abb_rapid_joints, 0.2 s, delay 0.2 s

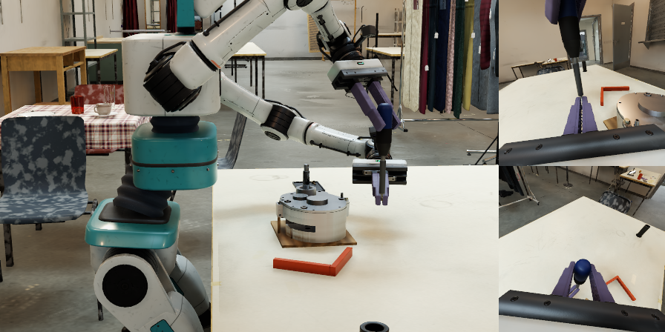R joints 131 2 -123 92 -80 95 133, 507 -145 276, 36 -61 -70, -86 -50 0, 34. L joints 56 13 -68 56 -44 60 -92, 505 -128 102, -17 -96 -22, -98 17 0, 3. Torso joints 313. Base. Camera 140 -1693 519, 4 98 -21, 100 -4 -1
T_ROB_R: MoveAbsJ [130.7,2.3,-123.3,92.2,-80.4,95.5,132.9], vmax, fine, tool0;
T_ROB_R: g_MoveTo 34.1;
T_ROB_L: MoveAbsJ [56.3,13.1,-68.4,56.1,-43.8,59.9,-92.4], vmax, fine, tool0;
T_ROB_L: g_MoveTo 3.4;
Set_torso [312.6];
Set_base [0.0,0.0,0.0];

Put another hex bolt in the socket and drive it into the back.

T_ROB_R: MoveAbsJ [130.4,2.2,-123.4,92.5,-80.5,95.2,133.6], vmax, fine, tool0;
T_ROB_R: g_MoveTo 24.2;
T_ROB_L: MoveAbsJ [56.1,13.2,-68.1,56.1,-43.4,60.0,-92.7], vmax, fine, tool0;
T_ROB_L: g_MoveTo 0.0;
Set_base [0.1,0.0,0.0];
